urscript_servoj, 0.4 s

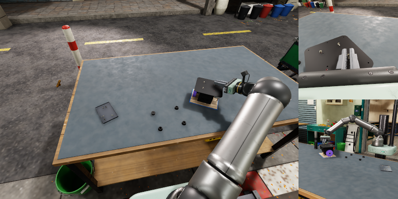R joints 53 59 1 69 79 73 55, 620 -411 135, 82 47 -31, 50 -87 0, 6. Torso joints 441. Base. Camera 12 135 694, 69 -13 -71, -18 -98 0
servoj([0.9246, 1.0261, 0.0154, 1.2076, 1.3832, 1.2731, 0.9542])
rq_move(241)
set_torso([0.441])
set_base([0.000, 0.000, 0.0000])

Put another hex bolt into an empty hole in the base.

servoj([0.9237, 1.0373, 0.0162, 1.1998, 1.3830, 1.2705, 0.9523])
rq_move(255)
